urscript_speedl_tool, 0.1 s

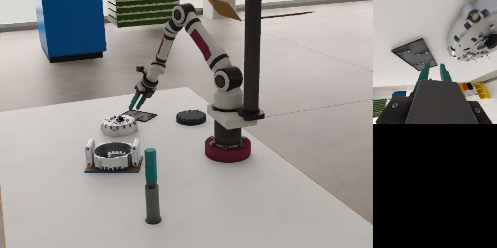R -242 733 2103, -47 82 33, -77 -21 -60, 26. Camera 1561, -1 36 93, 100 2 0

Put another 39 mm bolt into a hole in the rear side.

speedl(in_tool([-0.056, -0.042, 0.039, 0.58, 0.08, 0.38]), a=5)
rq_move(172)
